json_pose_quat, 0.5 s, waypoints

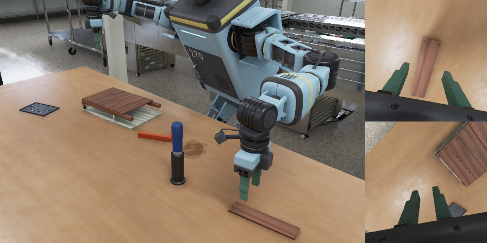R 435 -389 255, -1 0 -100, 24 97 0, 24. L 440 640 89, -1 1 -100, -93 -36 1, 60. Base. Camera 963 1119 619, -50 -75 -44, -83 55 0
{"right": {"position": [0.435, -0.389, 0.255], "rotation": [0.003, -0.123, -0.992, 0.001], "gripper": 0.024}, "left": {"position": [0.440, 0.640, 0.089], "rotation": [0.000, -0.825, 0.565, 0.005], "gripper": 0.060}, "base": [0.000, 0.000, 0.000]}

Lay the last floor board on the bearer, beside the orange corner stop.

{"left": {"position": [0.433, 0.650, 0.015], "rotation": [0.001, -0.825, 0.565, 0.005]}}
